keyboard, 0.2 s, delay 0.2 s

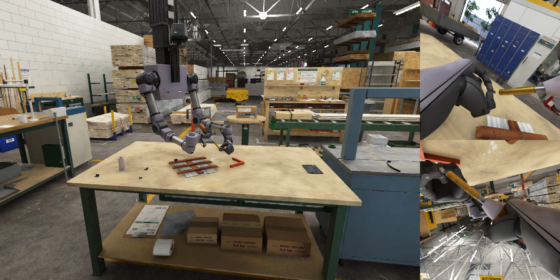R 35 347 1589, 80 -47 36, -10 49 87, 0, tips 35 63 104, 21 37 69, 5 36 69, -11 31 65, -25 29 62. L 78 492 1538, -67 38 -63, -64 13 76, 0, tips 16 -41 108, 21 -52 109, 5 -44 67, -12 -41 60, -27 -39 54. Base. Camera 1384, 0 26 97, 100 0 0

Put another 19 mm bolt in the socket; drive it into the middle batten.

L> a2 r3 s1 k8 q1 l3
